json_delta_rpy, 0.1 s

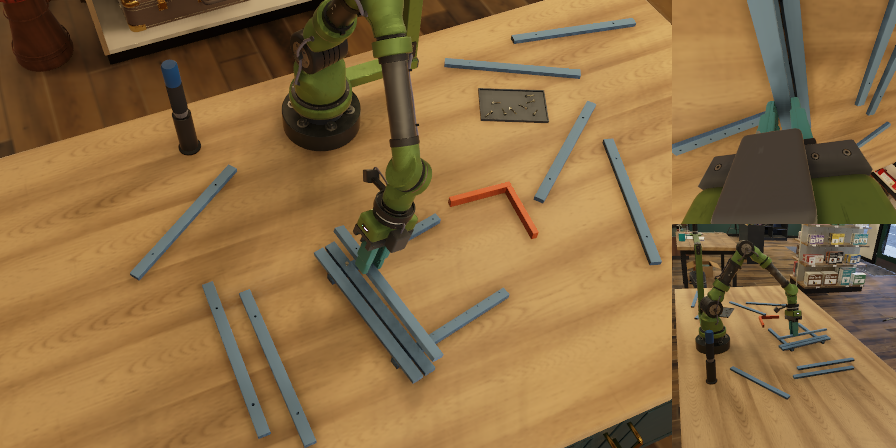R 410 -70 70, 5 -30 -95, 16 -94 30, 21. Camera 1026 -385 1171, -53 22 -82, 38 92 -1

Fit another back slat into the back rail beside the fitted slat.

{"arm": {"position": {"x": -0.7, "y": 0.3, "z": -2.4}, "rotation": {"roll": 0.1, "pitch": 0.1, "yaw": 0.4}, "grip": 0.19}}
